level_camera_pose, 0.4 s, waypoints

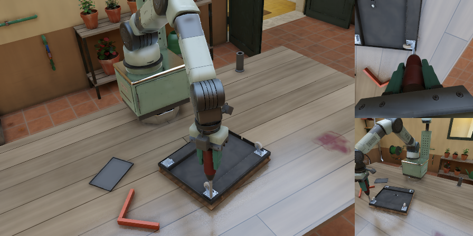R 33 674 713, 0 100 0, 86 0 -51, 35. Camera 869, -5 58 81, 100 9 0
R508668428500600500586500449035

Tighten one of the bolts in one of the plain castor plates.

R508669428500600499586500449000
